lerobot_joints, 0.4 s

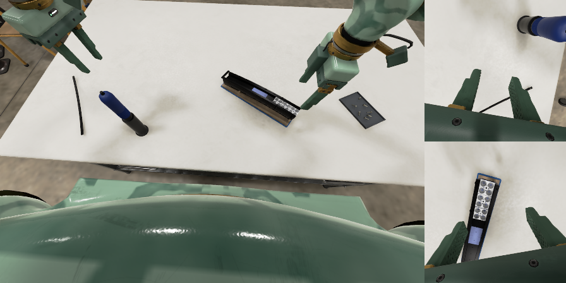R joints 128 53 -117 119 -107 92 131, 454 -237 168, 1 1 -100, -99 11 -1, 84. L joints 96 65 -68 110 143 -134 -13, 471 341 219, 0 0 -100, -96 29 0, 41. Torso joints 237. Base. Camera 167 4 484, 36 2 -93, 7 -100 0
{"right_j1.pos": 128.3, "right_j2.pos": 52.5, "right_j3.pos": -117.1, "right_j4.pos": 118.9, "right_j5.pos": -107.0, "right_j6.pos": 91.9, "right_j7.pos": 130.7, "right_grip.pos": 77, "left_j1.pos": 95.8, "left_j2.pos": 65.3, "left_j3.pos": -68.0, "left_j4.pos": 109.8, "left_j5.pos": 142.8, "left_j6.pos": -134.1, "left_j7.pos": -12.5, "left_grip.pos": 38, "t1.pos": 236.5, "forward.pos": 0.0, "left.pos": 0.0, "turn_left.pos": 0.0}

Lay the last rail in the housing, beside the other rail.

{"right_j1.pos": 140.4, "right_j2.pos": 52.8, "right_j3.pos": -121.2, "right_j4.pos": 110.9, "right_j5.pos": -100.3, "right_j6.pos": 99.8, "right_j7.pos": 80.3, "right_grip.pos": 77, "left_j1.pos": 79.2, "left_j2.pos": 77.8, "left_j3.pos": -57.5, "left_j4.pos": 109.5, "left_j5.pos": 132.2, "left_j6.pos": -125.0, "left_j7.pos": -54.1, "left_grip.pos": 46, "t1.pos": 232.1, "forward.pos": 0.0, "left.pos": 0.2, "turn_left.pos": 0.0}
